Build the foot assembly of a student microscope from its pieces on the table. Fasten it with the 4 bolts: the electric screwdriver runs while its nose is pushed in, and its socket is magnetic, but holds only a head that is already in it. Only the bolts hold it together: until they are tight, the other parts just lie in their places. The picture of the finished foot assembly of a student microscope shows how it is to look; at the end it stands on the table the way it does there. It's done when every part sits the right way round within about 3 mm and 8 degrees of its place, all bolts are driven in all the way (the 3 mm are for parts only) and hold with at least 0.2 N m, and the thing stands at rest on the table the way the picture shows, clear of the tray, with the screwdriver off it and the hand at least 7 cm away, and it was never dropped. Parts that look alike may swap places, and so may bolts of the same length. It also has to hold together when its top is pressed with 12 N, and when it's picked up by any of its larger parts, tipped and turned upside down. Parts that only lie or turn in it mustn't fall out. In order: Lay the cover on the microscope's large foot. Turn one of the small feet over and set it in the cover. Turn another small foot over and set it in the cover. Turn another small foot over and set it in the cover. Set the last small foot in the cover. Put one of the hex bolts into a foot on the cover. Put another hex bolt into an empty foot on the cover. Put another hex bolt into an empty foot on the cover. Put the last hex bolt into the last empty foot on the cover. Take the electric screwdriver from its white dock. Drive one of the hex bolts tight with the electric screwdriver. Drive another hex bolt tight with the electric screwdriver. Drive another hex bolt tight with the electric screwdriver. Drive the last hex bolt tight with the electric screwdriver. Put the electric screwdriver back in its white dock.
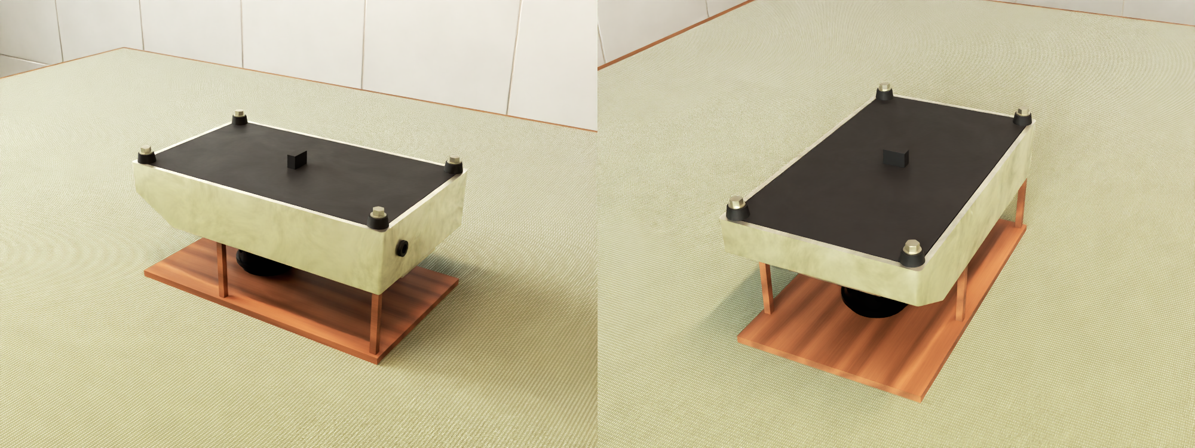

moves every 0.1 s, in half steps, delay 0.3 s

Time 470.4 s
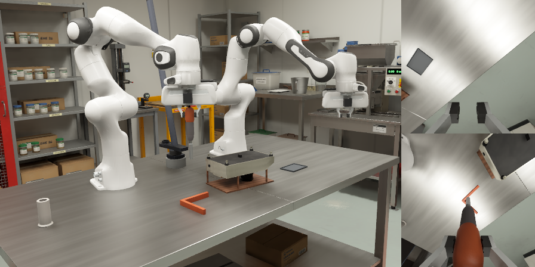C511 R491558612500600499600500492034e389475670 L665578703500600500600500492024e568479755

R592496540
R580498533
R559500524
R539500516
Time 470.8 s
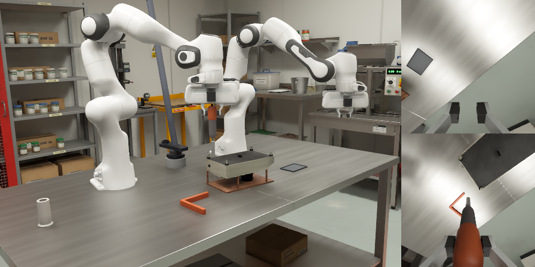C511 R509558620500600500600500492034e404472664 L665578703500600500600500492024e568479755

hold
hold
R500498500
hold
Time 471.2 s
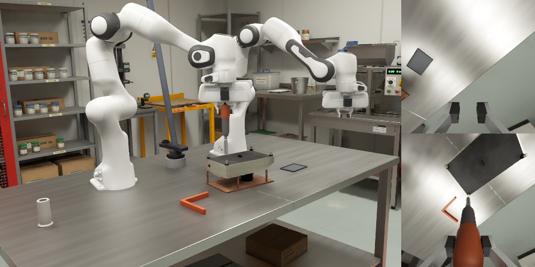C511 R523558626500600500600500492034e413472660 L665578703500600500600500492024e568479755

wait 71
R500502500
R500510500
R500518500
R500522500
R500520500
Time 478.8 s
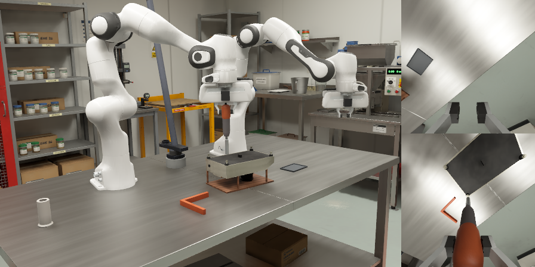C511 R523558626501600500600499492034e413472660 L665578703500600500600500492024e568479755

R500516500
R500510500
R500506500
R499504498
